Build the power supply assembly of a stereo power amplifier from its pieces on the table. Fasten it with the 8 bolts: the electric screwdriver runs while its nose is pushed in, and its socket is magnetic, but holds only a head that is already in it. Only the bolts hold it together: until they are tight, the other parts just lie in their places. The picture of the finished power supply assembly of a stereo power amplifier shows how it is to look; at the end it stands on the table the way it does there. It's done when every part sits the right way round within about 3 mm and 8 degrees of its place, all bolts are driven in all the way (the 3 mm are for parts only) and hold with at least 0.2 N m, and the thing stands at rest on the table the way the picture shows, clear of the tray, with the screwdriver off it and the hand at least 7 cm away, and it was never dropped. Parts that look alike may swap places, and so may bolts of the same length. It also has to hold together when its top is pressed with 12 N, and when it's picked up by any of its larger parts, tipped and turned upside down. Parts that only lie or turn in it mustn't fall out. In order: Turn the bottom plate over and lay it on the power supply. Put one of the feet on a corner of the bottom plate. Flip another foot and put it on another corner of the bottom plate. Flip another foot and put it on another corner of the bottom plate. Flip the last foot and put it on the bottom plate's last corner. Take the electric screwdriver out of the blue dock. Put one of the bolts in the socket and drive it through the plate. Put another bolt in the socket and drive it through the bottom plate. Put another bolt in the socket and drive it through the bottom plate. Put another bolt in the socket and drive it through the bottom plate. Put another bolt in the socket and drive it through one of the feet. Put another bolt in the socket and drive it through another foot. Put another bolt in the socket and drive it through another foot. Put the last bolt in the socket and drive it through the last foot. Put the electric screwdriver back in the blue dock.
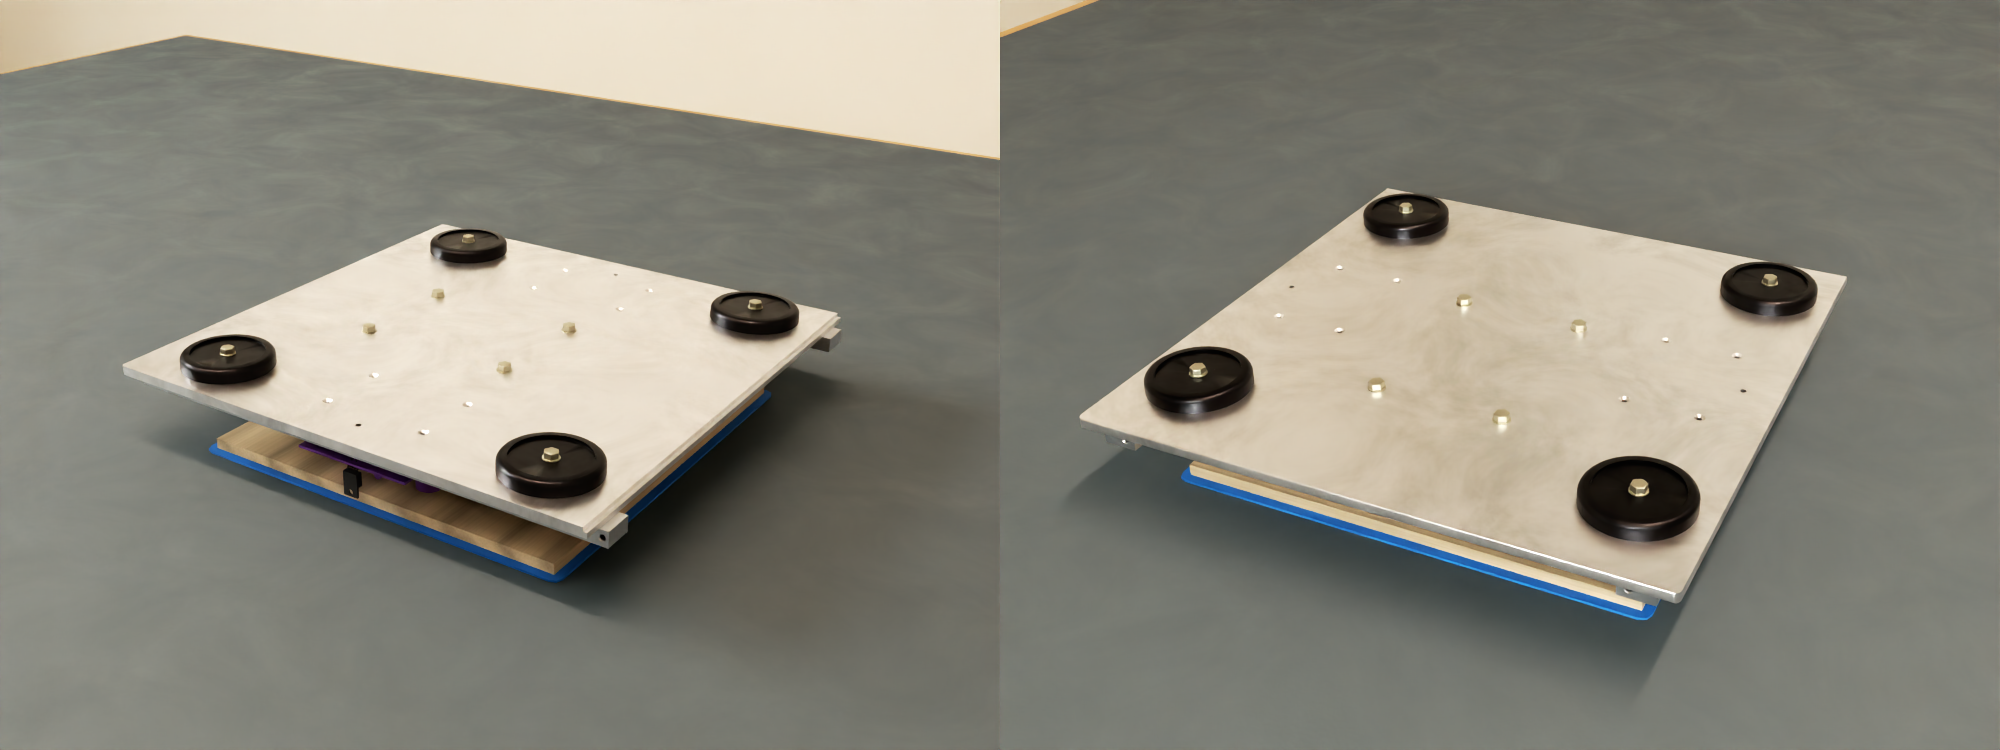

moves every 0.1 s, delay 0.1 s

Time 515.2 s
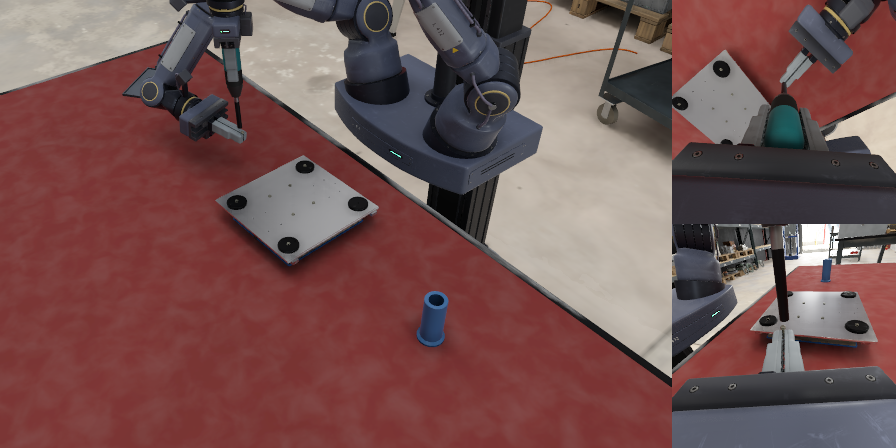C542 R449694539584516448448500415002e444626596 L447657539500600500496500600035e526597531

L504503500
L503502499
L502502499
hold
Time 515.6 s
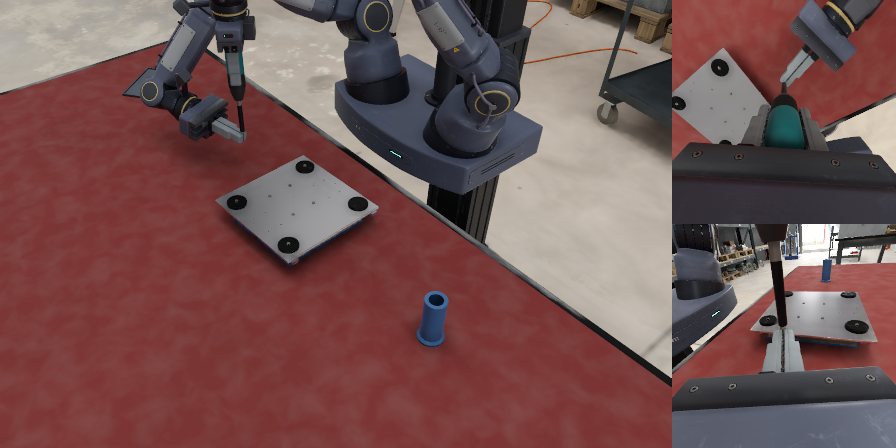C542 R448694539584516448448500415002e444626596 L449659539500600500496500600035e527596530

L501500500500497500500
L501499501500493499500
L501499501500491500500
L502499500501491501500
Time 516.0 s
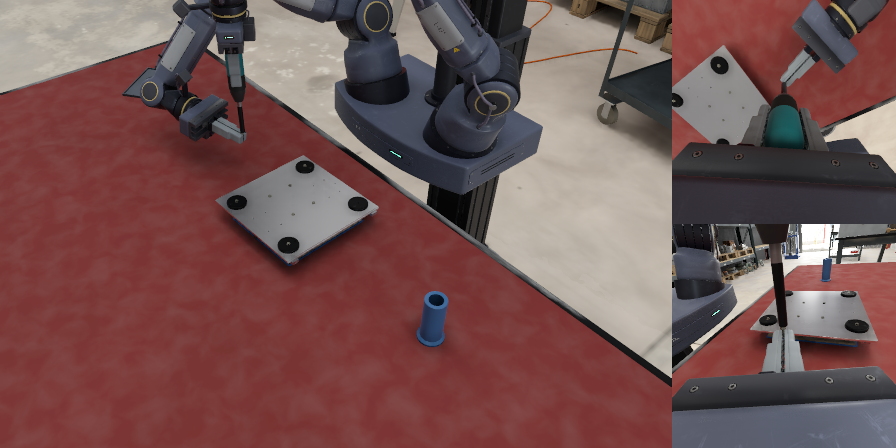C542 R448694539584516448448500415002e444626596 L448659539501600500491500600035e526597530

L502499499500491501500
L501499499499491501500
L501499500499483500500
L502499501500471500500
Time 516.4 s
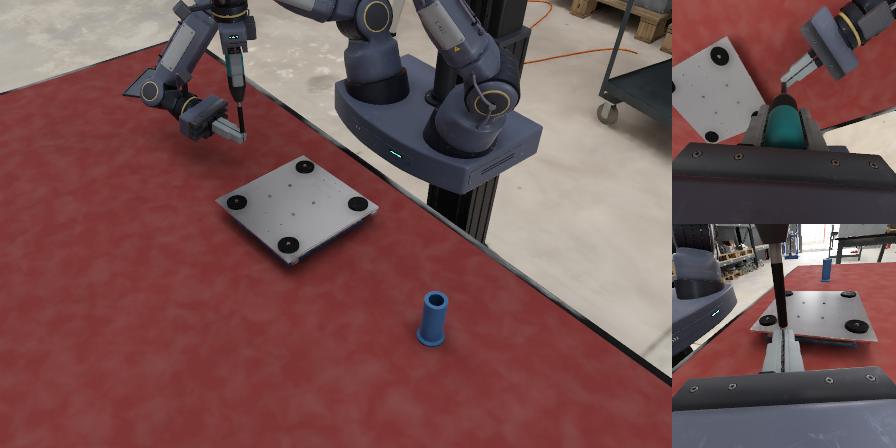C542 R448694539584516448448500415002e444626596 L448659539500600500477500597035e527596531

L502500501500465500500
L502500500500463500500
L502500500500463500500
L501500500500465500500
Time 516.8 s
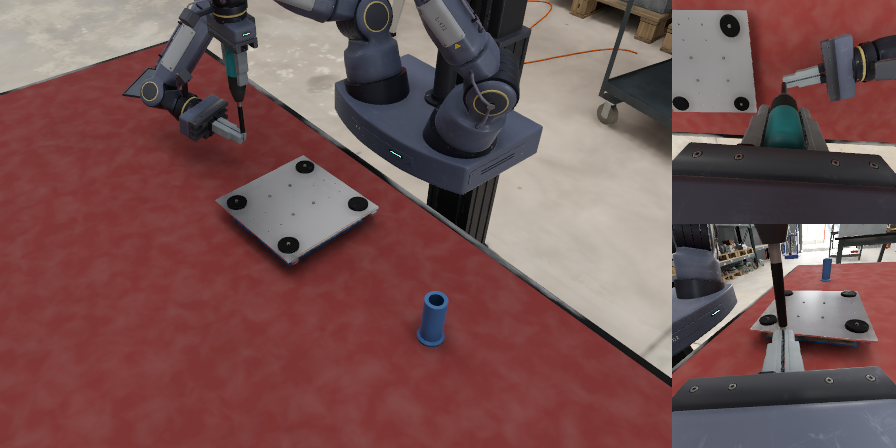C542 R448694539584516448448500415002e444626596 L448659539500600500434500575035e527596534

L501500500500488500500
L502500500500522500500
L502500500500542500500
L502500500500546500500
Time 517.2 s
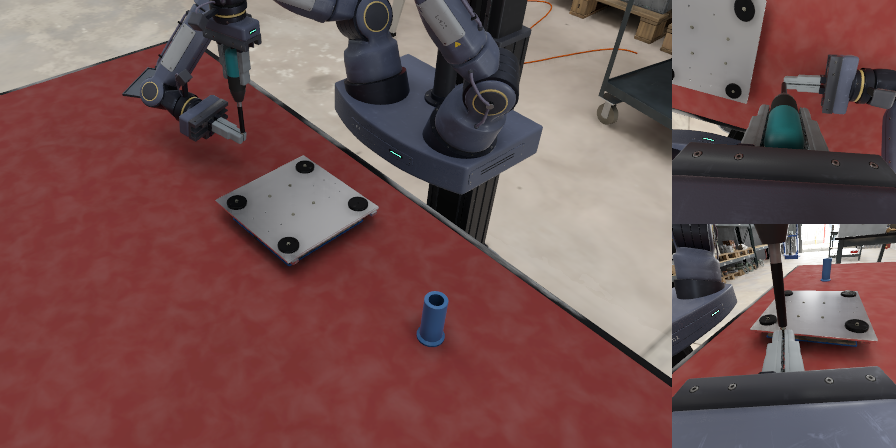C542 R448694539584516448448500415002e444626596 L448659539500600500424501565035e527596535

L502500500500546500500
L502500499500546500500
L501500499500546500500
L501500499500545500500
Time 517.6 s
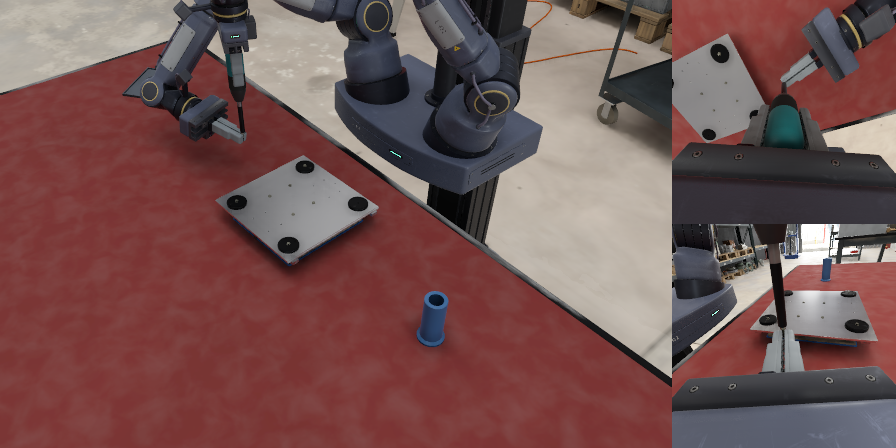C542 R448694539584516448448500415002e444626596 L449659539500600500484500599035e527596531

L501500499500532500500
L501501500500514500500
hold
hold
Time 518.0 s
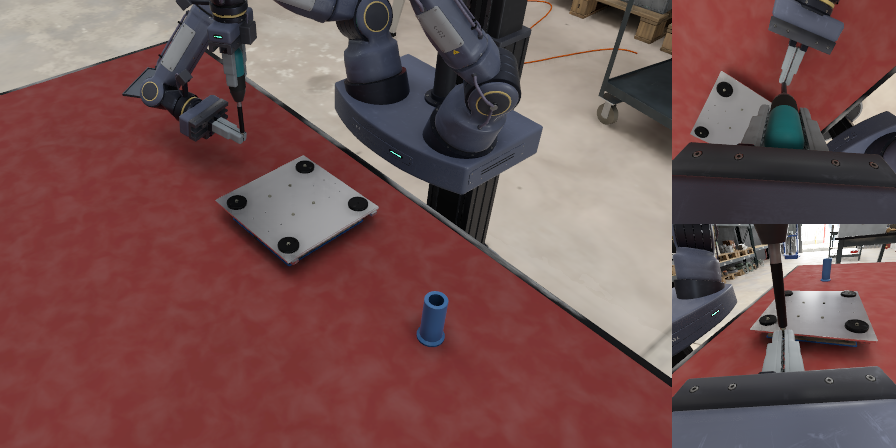C542 R448694539584516448448500415002e444626596 L448659539500600500530500595035e527597528

L502501500500499500500
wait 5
L501500500
L501499500
L501497500
L501495500
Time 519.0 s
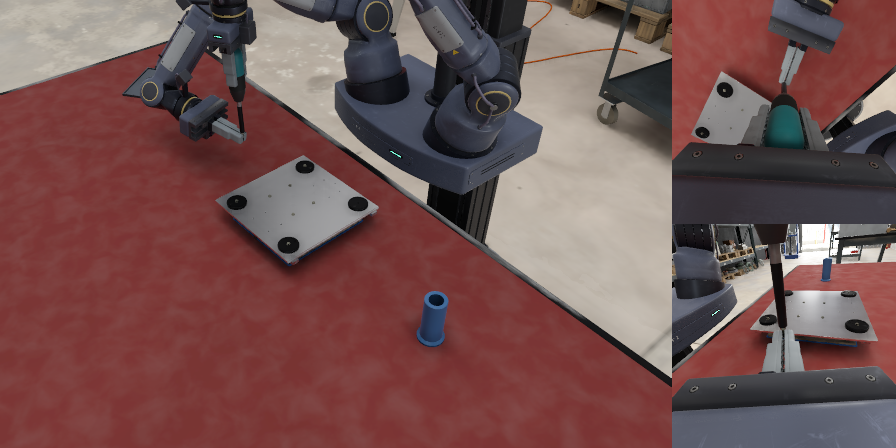C542 R448694539584516448448500415002e444626596 L448659539500600500530500595035e526597528

L500493501
L499491501
L498491500
L499494500
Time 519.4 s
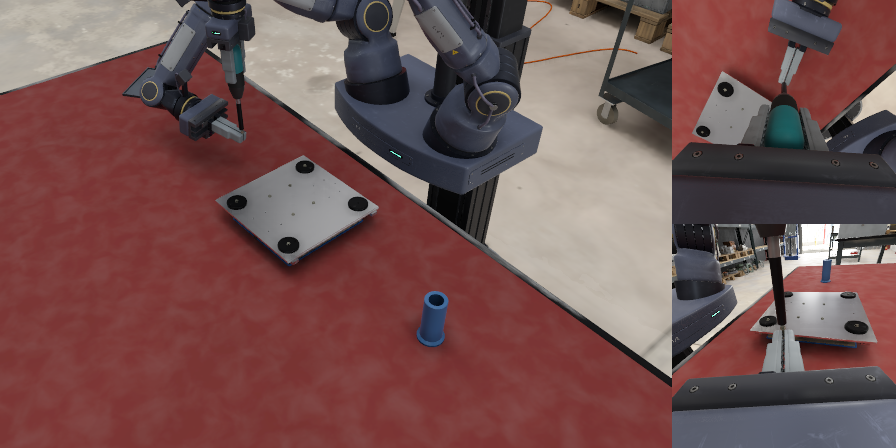C542 R448694539584516448448500415002e444626596 L448657539500600500530500595035e526597529

hold
hold
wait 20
L503500499
L504502499
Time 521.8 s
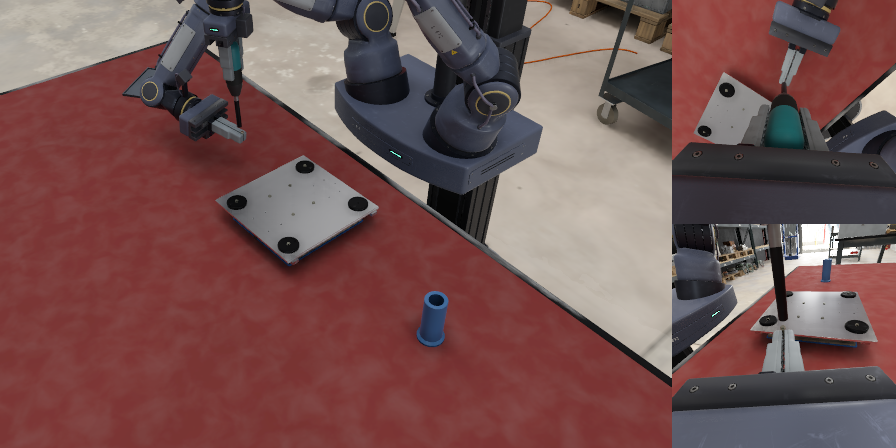C542 R448694539584516448448500415002e444626596 L447656539500600500530500595035e525598529

L504503499
L504503500
L503502500
L502502499
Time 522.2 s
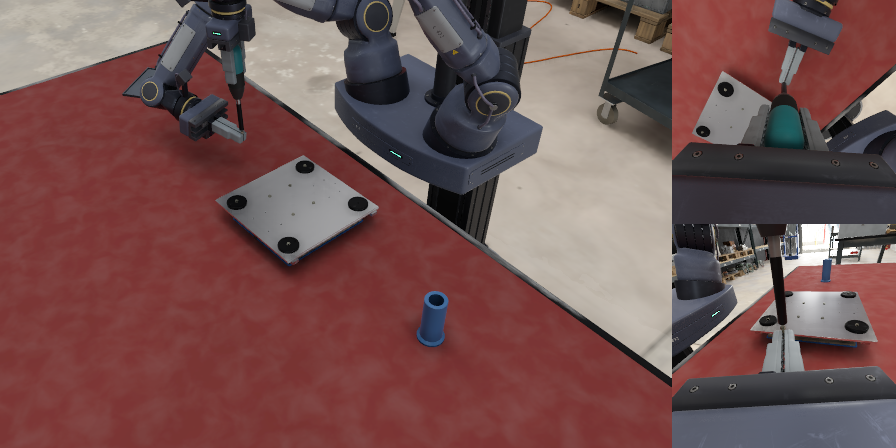C542 R448694539584516448448500415002e444626596 L448658539500600500530500595035e526597528

L502502499
L502501500
L502500500500503500500
L501500500499506499500
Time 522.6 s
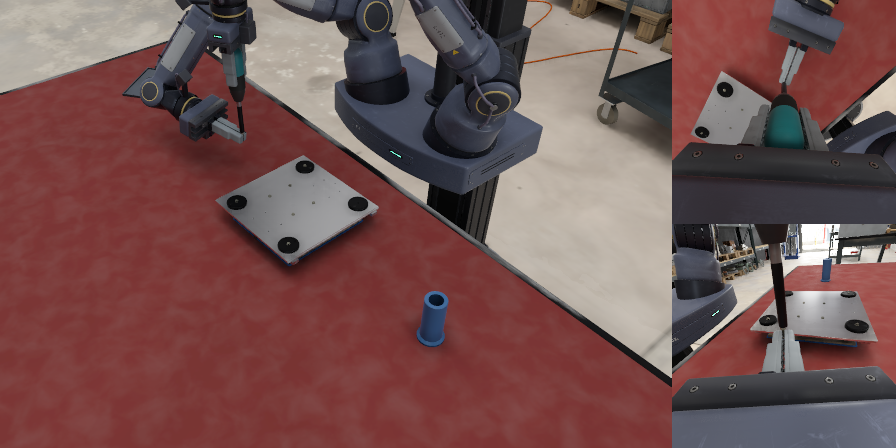C542 R448694539584516448448500415002e444626596 L448659539500600500530500595035e527597528

L501500500500508499500
L501500501501509500500
L502500501501509501500
L502500501500510502500
